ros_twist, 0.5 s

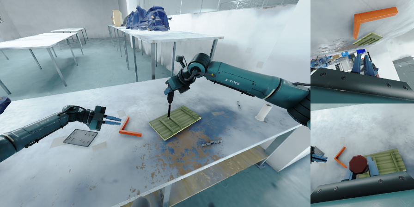R 609 -129 1014, 57 31 -76, 48 -88 0, 30. L 572 133 871, 7 -91 -40, 83 -17 53, 10. Base. Camera 117 -9 1291, 82 -8 -57, -10 -99 0

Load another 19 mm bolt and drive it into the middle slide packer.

right_twist: {linear: {x: 0.021, y: -0.112, z: -0.071}, angular: {x: 0.00, y: 0.00, z: 0.00}}
right_gripper: {position: 0.000}
left_twist: {linear: {x: -0.002, y: 0.206, z: -0.048}, angular: {x: 0.89, y: -0.88, z: -0.77}}
left_gripper: {position: 0.010}
cmd_vel: {linear: {x: 0.000, y: 0.000}, angular: {z: 0.000}}
